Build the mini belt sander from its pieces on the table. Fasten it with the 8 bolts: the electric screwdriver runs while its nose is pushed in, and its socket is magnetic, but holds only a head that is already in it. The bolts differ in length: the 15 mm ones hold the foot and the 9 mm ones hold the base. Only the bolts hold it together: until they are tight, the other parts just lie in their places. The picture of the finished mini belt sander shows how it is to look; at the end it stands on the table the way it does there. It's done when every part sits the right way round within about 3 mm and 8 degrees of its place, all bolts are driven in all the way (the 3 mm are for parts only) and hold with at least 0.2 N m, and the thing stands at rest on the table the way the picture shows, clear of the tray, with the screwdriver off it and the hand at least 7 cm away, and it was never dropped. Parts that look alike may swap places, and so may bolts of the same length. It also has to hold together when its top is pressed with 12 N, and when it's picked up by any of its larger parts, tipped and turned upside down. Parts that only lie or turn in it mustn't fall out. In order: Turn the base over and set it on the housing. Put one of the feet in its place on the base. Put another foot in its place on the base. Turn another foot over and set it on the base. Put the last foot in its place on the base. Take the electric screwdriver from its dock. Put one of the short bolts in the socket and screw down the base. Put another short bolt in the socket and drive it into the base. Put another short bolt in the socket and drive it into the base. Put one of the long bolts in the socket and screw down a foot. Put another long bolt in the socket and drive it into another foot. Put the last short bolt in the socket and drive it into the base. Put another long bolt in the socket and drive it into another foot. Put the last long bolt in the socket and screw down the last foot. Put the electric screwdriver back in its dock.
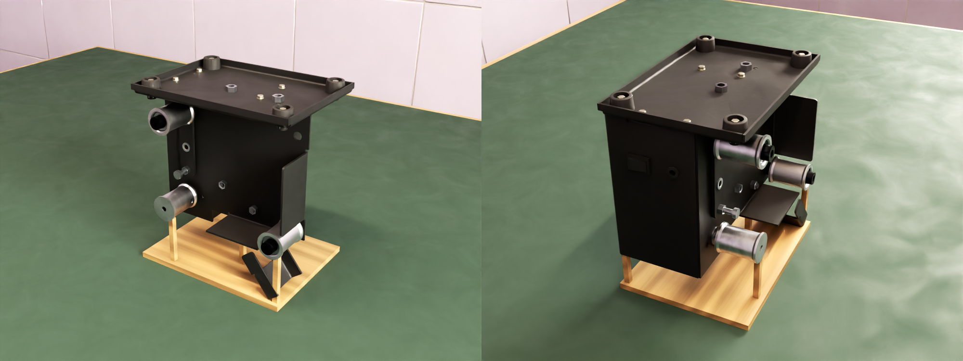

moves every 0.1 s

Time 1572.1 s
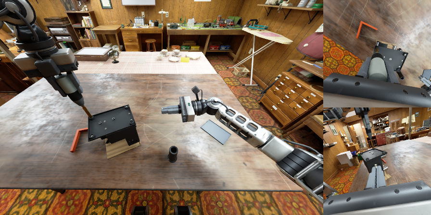C546 R499587329401513499499500600002e595580270 L424558322499600499591501542037e380515266 E500546

L500506499
L500506500
L500506500
L500507500
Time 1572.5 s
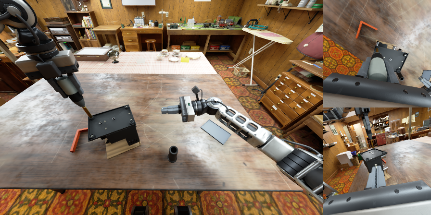C546 R499587329401513499499500600002e595580270 L424560322500600500590500544037e380515266 E500546

L500507500
L500507500
L500508500
hold
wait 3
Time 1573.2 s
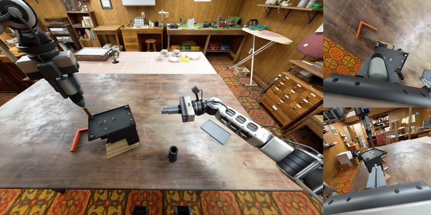C546 R499587329401513499499500600002e595580270 L424560322499600500590501543037e380515266 E500546

hold
hold
hold
hold
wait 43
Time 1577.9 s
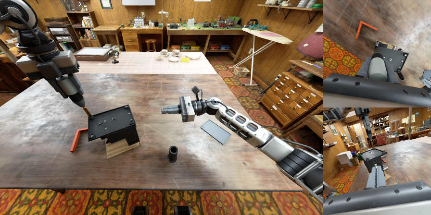C546 R499587329401513499499500600002e595580270 L424560322499600500590501543037e380515266 E500546

hold
hold
hold
hold
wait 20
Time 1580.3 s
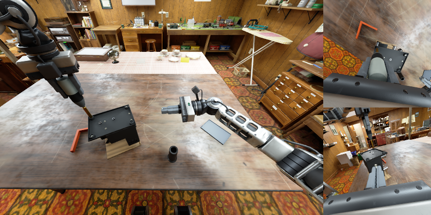C546 R499587329401513499499500600002e595580270 L424560322499600500590501543037e380515266 E500546

hold
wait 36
L500503500
L500497500
L500486500
